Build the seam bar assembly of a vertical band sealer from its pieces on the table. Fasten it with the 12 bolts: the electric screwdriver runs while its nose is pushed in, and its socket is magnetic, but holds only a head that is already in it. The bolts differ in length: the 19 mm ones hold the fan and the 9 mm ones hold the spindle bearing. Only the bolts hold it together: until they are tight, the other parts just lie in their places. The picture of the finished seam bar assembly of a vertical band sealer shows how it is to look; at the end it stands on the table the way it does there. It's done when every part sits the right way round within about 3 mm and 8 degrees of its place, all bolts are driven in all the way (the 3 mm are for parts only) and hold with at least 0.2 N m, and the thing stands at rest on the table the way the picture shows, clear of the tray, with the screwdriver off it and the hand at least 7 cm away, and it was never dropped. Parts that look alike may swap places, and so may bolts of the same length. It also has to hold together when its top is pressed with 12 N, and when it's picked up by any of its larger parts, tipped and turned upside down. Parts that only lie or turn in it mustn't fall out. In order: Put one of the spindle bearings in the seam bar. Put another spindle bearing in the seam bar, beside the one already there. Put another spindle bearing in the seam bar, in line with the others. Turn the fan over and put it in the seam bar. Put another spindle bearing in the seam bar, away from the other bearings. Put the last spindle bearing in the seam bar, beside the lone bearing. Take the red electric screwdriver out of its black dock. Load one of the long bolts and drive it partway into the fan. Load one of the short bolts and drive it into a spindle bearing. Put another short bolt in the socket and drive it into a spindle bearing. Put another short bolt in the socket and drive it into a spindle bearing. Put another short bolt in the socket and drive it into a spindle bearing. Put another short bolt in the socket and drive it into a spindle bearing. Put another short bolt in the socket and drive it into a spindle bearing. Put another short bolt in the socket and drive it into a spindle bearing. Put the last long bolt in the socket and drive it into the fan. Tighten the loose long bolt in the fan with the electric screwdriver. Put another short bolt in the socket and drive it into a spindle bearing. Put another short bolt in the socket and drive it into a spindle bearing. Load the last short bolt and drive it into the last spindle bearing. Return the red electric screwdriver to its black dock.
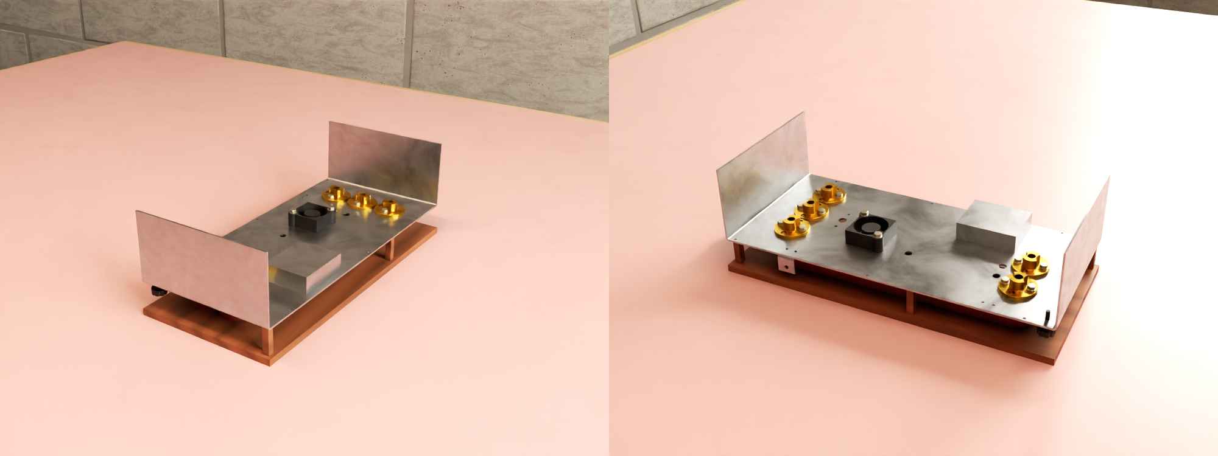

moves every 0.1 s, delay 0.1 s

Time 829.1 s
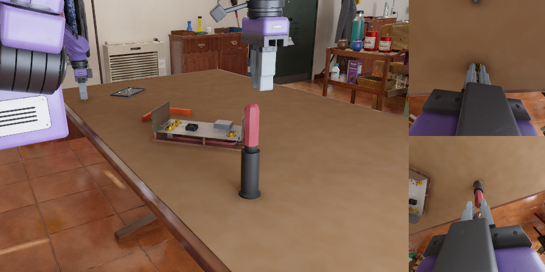C521 R528545424500600500534500406019e456456397 L368601631500600499530499405010e352501562

L499488500
L499481500
L500474501
L502470501
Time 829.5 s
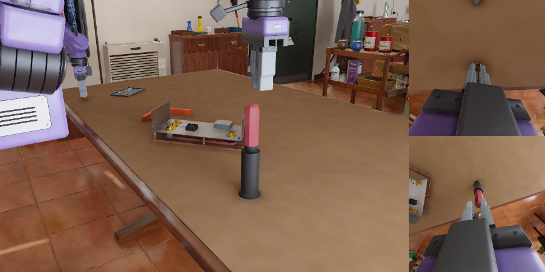C521 R528545424500600500534500406019e456456397 L368597631500600499530499405010e352497561

L501470500
L501474500e504484494
L499479500
L500486500e506490496
